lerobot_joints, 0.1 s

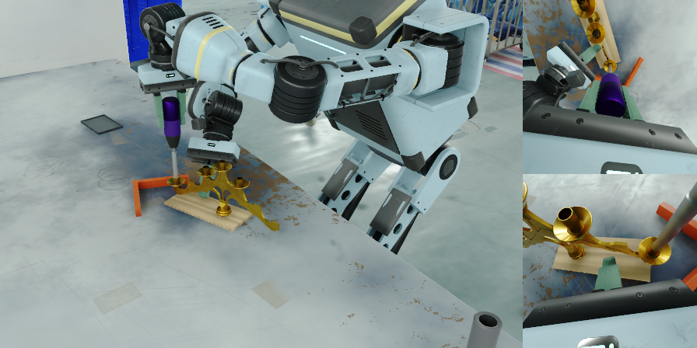R joints 79 27 -73 116 27 -66 42, 503 12 785, 53 47 -70, 66 -75 -1, 0. L joints 118 0 -70 69 79 -108 -32, 548 -37 955, 0 1 -100, 99 -17 0, 36. Torso joints 353. Base. Camera 1000 1012 1442, -48 -73 -48, -84 54 1
{"right_j1.pos": 79.5, "right_j2.pos": 27.4, "right_j3.pos": -72.5, "right_j4.pos": 115.9, "right_j5.pos": 26.9, "right_j6.pos": -65.8, "right_j7.pos": 41.6, "right_grip.pos": 0, "left_j1.pos": 117.9, "left_j2.pos": -0.5, "left_j3.pos": -70.4, "left_j4.pos": 68.9, "left_j5.pos": 79.1, "left_j6.pos": -108.1, "left_j7.pos": -32.3, "left_grip.pos": 33, "t1.pos": 353.3, "forward.pos": 0.0, "left.pos": 0.0, "turn_left.pos": 0.0}

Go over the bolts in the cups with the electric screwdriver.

{"right_j1.pos": 79.5, "right_j2.pos": 27.4, "right_j3.pos": -72.5, "right_j4.pos": 115.9, "right_j5.pos": 27.0, "right_j6.pos": -65.7, "right_j7.pos": 41.6, "right_grip.pos": 0, "left_j1.pos": 117.9, "left_j2.pos": -0.5, "left_j3.pos": -70.3, "left_j4.pos": 68.8, "left_j5.pos": 79.2, "left_j6.pos": -108.2, "left_j7.pos": -32.3, "left_grip.pos": 0, "t1.pos": 353.3, "forward.pos": -0.2, "left.pos": 0.0, "turn_left.pos": 0.0}
